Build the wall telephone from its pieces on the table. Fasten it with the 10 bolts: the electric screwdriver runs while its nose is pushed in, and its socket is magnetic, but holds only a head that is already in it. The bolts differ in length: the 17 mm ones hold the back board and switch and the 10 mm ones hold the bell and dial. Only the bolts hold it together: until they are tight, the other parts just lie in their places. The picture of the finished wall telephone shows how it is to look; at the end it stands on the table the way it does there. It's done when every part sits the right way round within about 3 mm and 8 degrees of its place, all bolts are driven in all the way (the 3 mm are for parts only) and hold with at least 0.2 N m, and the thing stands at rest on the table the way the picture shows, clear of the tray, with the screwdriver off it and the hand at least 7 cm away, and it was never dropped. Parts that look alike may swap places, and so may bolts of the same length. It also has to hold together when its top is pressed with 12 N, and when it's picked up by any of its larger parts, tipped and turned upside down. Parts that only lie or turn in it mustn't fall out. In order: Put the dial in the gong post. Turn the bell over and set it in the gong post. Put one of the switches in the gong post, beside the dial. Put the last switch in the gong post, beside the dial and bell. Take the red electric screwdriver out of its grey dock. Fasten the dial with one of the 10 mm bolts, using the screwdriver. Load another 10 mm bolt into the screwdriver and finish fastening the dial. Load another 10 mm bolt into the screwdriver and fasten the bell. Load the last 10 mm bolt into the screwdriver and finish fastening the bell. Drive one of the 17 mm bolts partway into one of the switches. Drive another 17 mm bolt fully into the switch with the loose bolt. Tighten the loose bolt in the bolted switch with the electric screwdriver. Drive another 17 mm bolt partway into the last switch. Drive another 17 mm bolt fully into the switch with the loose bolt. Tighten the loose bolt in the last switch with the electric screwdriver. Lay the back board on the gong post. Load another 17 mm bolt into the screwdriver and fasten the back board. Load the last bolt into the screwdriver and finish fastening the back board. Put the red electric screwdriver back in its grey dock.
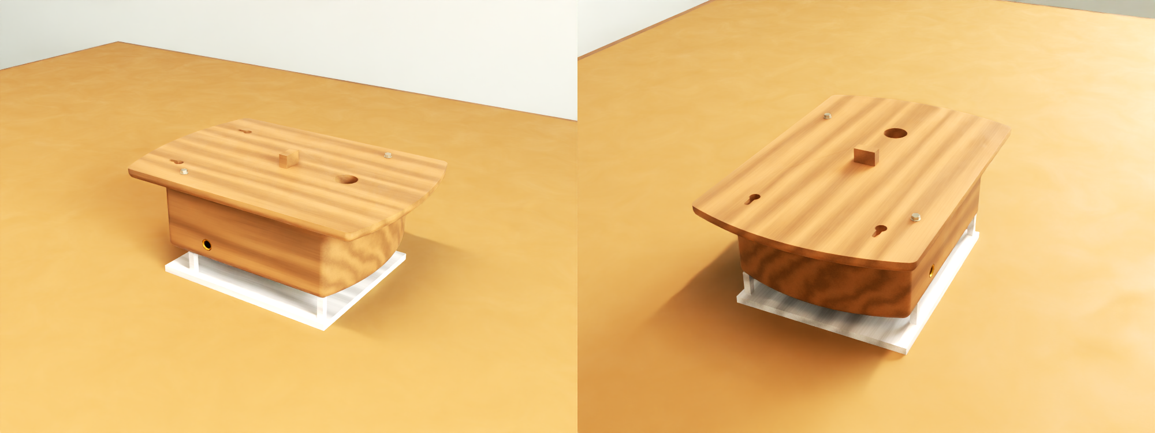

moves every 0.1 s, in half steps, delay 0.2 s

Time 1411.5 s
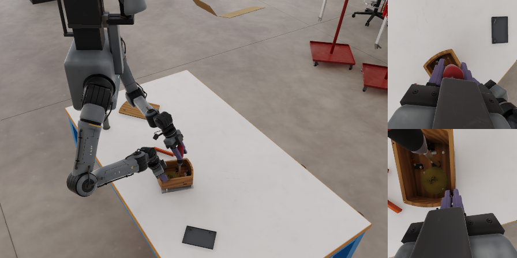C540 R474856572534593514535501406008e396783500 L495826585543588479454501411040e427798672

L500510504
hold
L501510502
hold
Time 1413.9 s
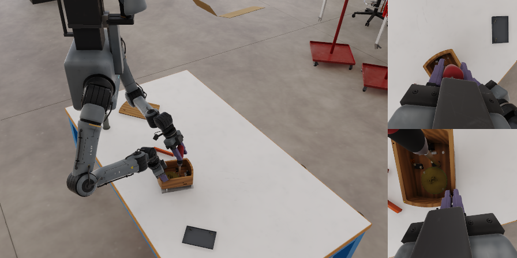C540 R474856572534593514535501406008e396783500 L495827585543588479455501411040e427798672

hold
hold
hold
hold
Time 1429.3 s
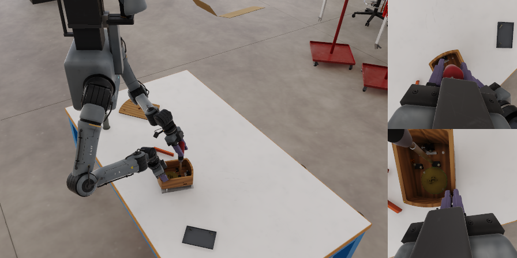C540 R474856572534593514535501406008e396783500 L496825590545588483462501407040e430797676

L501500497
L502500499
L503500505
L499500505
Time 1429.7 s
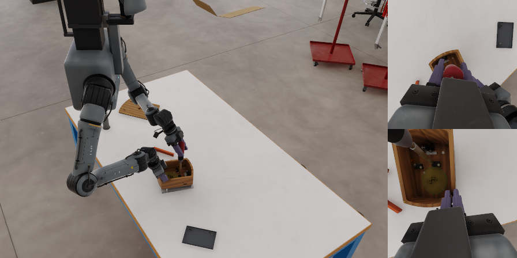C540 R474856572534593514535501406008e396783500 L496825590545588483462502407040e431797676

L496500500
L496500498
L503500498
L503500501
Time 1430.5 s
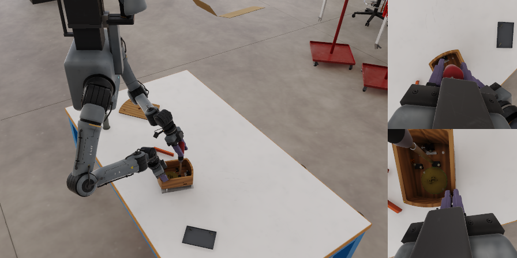C540 R474856572534593514535501406008e396783500 L496825590546587482462501407040e430797677

L502498503
L499498505
L494498501
L496498498
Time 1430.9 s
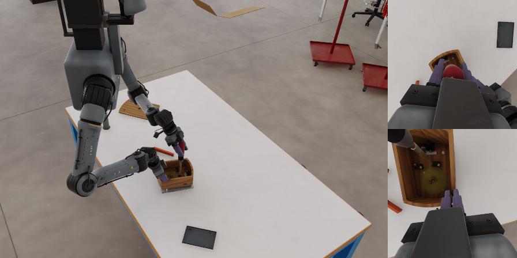C540 R474856572534593514535501406008e396783500 L496825590545588483462501407040e430797676

L504498500
L504498500
L499498503
L497498502
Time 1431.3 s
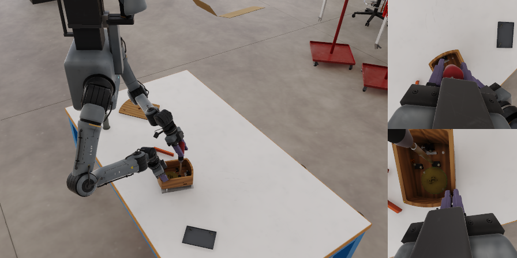C540 R474856572534593514535501406008e396783500 L497825590545588483462501407040e430797676

hold
hold
hold
hold
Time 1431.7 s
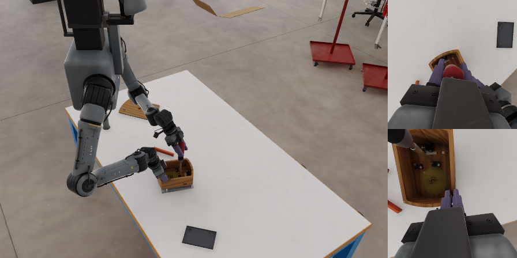C540 R474856572534593514535501406008e396783500 L496825590545588483462501407040e430797676

hold
hold
hold
hold
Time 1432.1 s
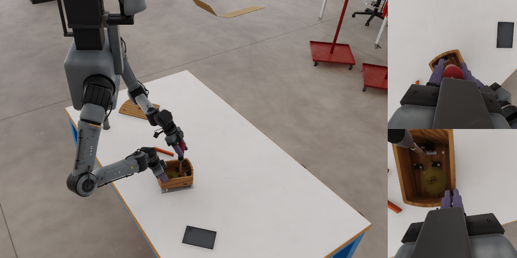C540 R474856572534593514535501406008e396783500 L496825590545588483462501407040e430797676

hold
hold
hold
hold
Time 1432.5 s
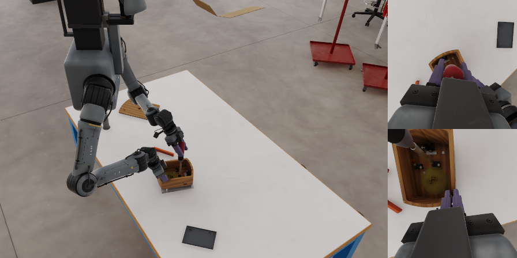C540 R474856572534593514535501406008e396783500 L496825590545588483462501407040e430797676

hold
hold
hold
L498500501
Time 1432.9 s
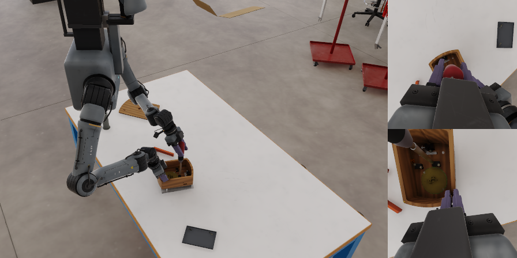C540 R474856572534593514535501406008e396783500 L496825590545588483462501407040e430797676

hold
hold
hold
hold
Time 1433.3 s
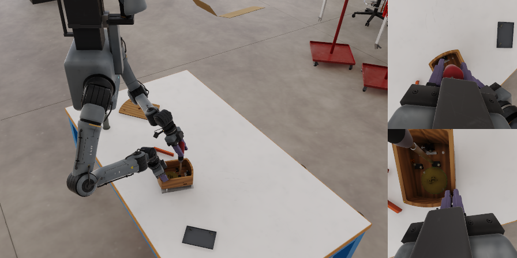C540 R474856572534593514535501406008e396783500 L496825590545588483462501407040e430797676

hold
hold
hold
hold
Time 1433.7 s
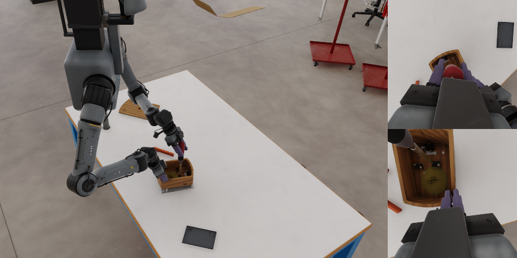C540 R474856572534593514535501406008e396783500 L496825590545588483462501407040e430797676

hold
hold
hold
hold
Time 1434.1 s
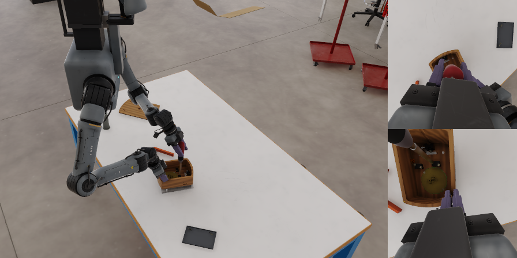C540 R474856572534593514535501406008e396783500 L496825590545588483462501407040e430797676

hold
hold
hold
hold
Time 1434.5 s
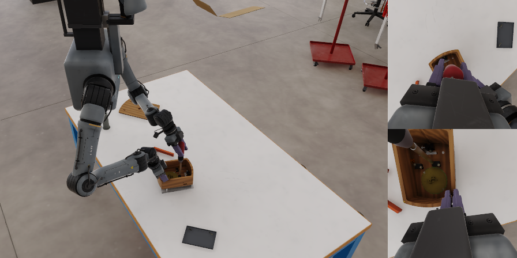C540 R474856572534593514535501406008e396783500 L496825590545587483462501407040e430797676

hold
hold
hold
hold
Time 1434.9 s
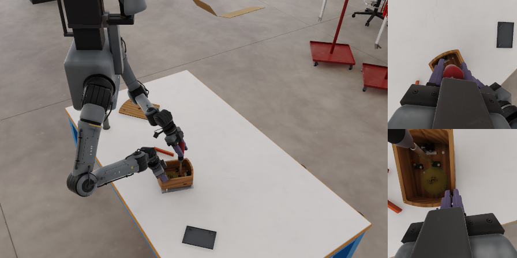C540 R474856572534593514535501406008e396783500 L496825590545587483462501407040e430797676

hold
hold
L500502500
hold
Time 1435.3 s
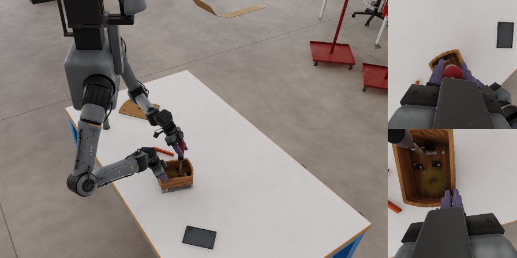C540 R474856572534593514535501406008e396783500 L496825590545587483462501407040e430797676

hold
hold
hold
hold
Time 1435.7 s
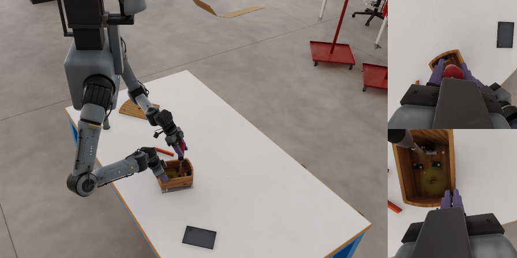C540 R474856572534593514535501406008e396783500 L496825590545588483462502407040e430797676

hold
hold
hold
hold
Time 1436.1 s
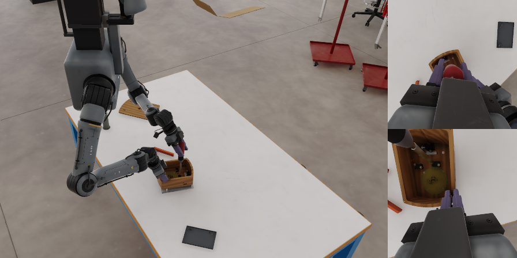C540 R474856572534593514535501406008e396783500 L496825590545588483462502407040e430797676

hold
hold
hold
hold
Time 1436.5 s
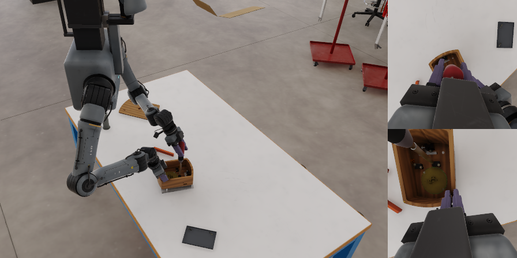C540 R474856572534593514535501406008e396783500 L496825590545588483462502407040e430797676

hold
hold
hold
hold
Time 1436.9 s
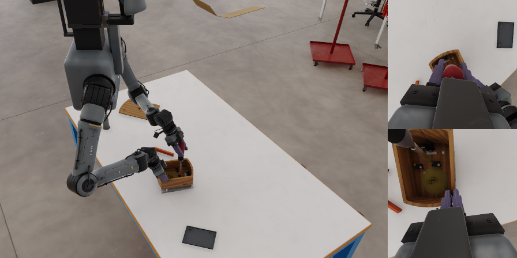C540 R474856572534593514535501406008e396783500 L496825590545588483462501407040e430797676

hold
hold
hold
hold
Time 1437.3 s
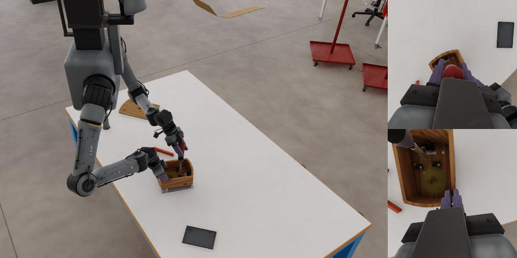C540 R474856572534593514535501406008e396783500 L496825590545588483462501407040e430797676

hold
hold
hold
hold
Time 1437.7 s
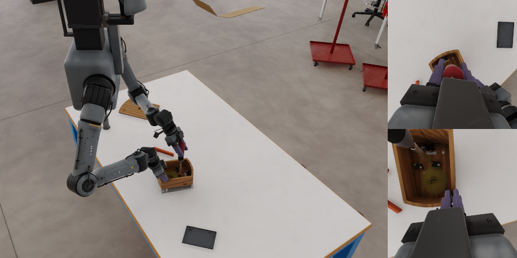C540 R474856572534593514535501406008e396783500 L496825590545588483462501407040e430797676

hold
hold
hold
hold
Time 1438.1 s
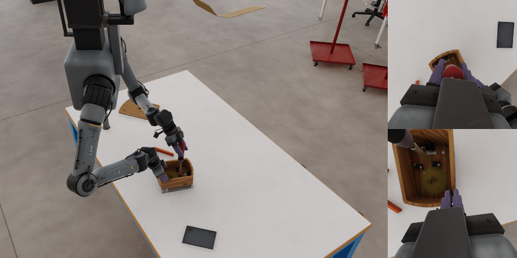C540 R474856572534593514535501406008e396783500 L496825590545588483462502407040e430797676

hold
hold
hold
hold
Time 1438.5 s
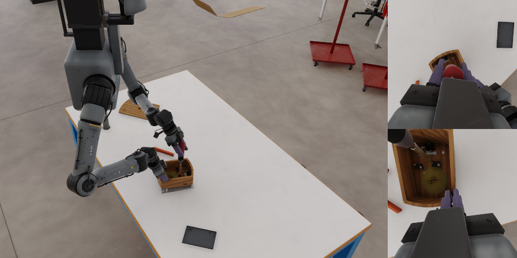C540 R474856572534593514535501406008e396783500 L496825590545588483462502407040e430797676

hold
hold
hold
hold
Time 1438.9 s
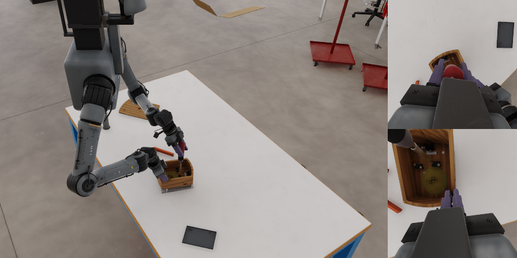C540 R474856572534593514535501406008e396783500 L496825590545588483462501407040e430797676

hold
hold
hold
hold
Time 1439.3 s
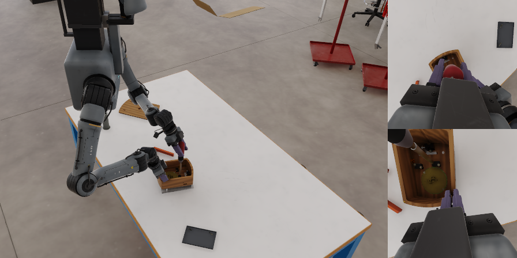C540 R474856572534593514535501406008e396783500 L496825590545588483462501407040e430797676

hold
hold
hold
hold
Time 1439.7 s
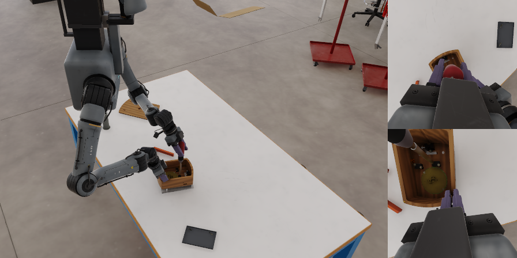C540 R474856572534593514535501406008e396783500 L496825590545588483462501407040e430797676

hold
hold
hold
hold
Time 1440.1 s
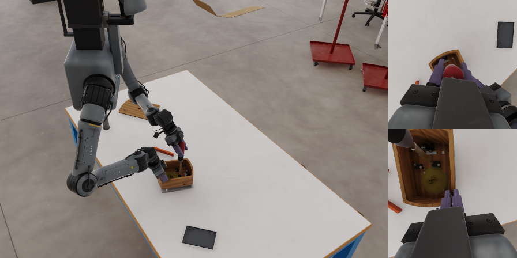C540 R474856572534593514535501406008e396783500 L496825590545588483462502407040e430797676

hold
hold
hold
hold
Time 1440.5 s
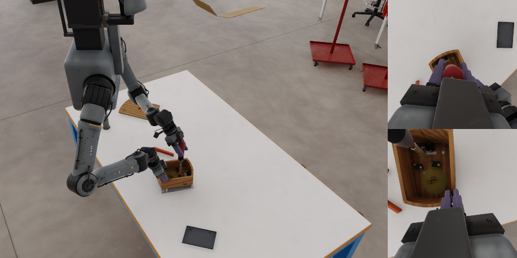C540 R474856572534593514535501406008e396783500 L496825590545588483462502407040e430797676

hold
hold
hold
hold
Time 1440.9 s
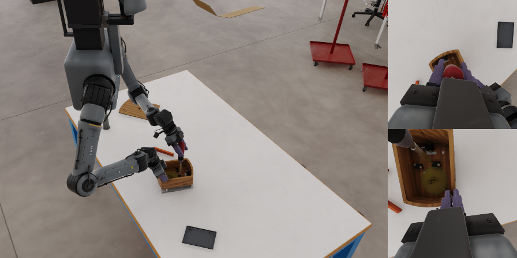C540 R474856572534593514535501406008e396783500 L496825590545588483462501407040e430797676

hold
hold
hold
hold
